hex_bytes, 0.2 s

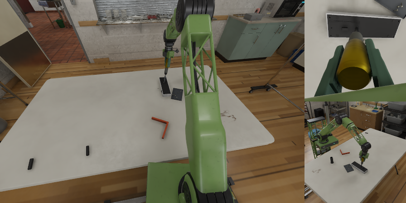R 134 558 931, -1 98 -20, 44 -18 -88, 34. Base. Head 2 48. Camera 747, 0 74 67, 100 0 0

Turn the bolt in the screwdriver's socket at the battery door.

7CE7DC7F57BD83A815FFD800800800800800
